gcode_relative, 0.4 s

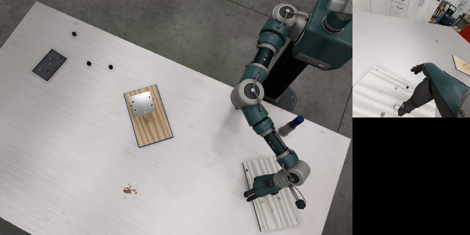R 659 61 82, 6 19 -98, 60 -79 -12, 96, tips 15 -12 123, 24 105 124, 6 106 125, -10 40 66, -21 39 60. Base. Camera 875 -228 1310, -28 -13 -95, -44 90 1

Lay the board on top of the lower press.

G91 G1 X-3.2 Y-0.5 Z-12.3 A0.4 B0.3 C0.1 S96.0
